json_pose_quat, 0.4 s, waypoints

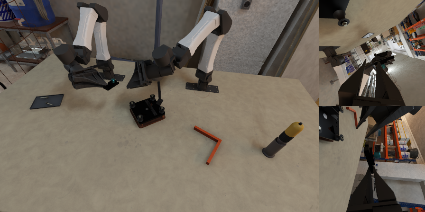R 377 -144 206, 55 83 -12, -11 21 97, 8. L 340 -48 178, 8 -95 -32, 77 -14 62, 28. Camera 841 160 618, -68 -11 -73, -17 99 1
{"right": {"position": [0.377, -0.144, 0.206], "rotation": [0.257, 0.139, 0.734, 0.613], "gripper": 0.008}, "left": {"position": [0.340, -0.048, 0.178], "rotation": [0.542, 0.723, 0.366, -0.221], "gripper": 0.028}}

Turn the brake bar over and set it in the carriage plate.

{"right": {"position": [0.308, -0.095, 0.215], "rotation": [0.146, 0.089, 0.717, 0.676], "gripper": 0.000}, "left": {"position": [0.323, -0.034, 0.195], "rotation": [0.604, 0.734, 0.249, -0.188], "gripper": 0.026}}
